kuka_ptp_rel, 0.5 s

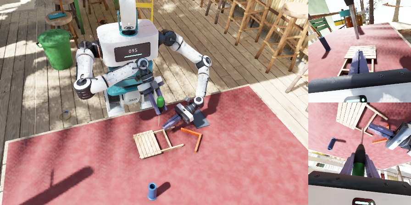R joints 88 13 -81 116 53 -92 79, 465 60 277, 60 22 -77, -34 94 0, 35. L joints 20 52 -46 96 132 -41 85, 445 96 94, 24 -93 -28, -97 -24 -4, 2. Torso joints 373. Base. Camera 1231 -249 1186, -66 23 -72, 32 95 1

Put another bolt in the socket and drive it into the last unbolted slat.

R: PTP_REL {A1 0.07, A2 -0.18, A3 0.09, A4 -0.06, A5 0.07, A6 -0.14, A7 0.05}
R: GRIP(0.0)
L: PTP_REL {A1 -2.73, A2 -6.19, A3 2.66, A4 -3.22, A5 4.19, A6 -1.68, A7 -5.12}
L: GRIP(0.0)
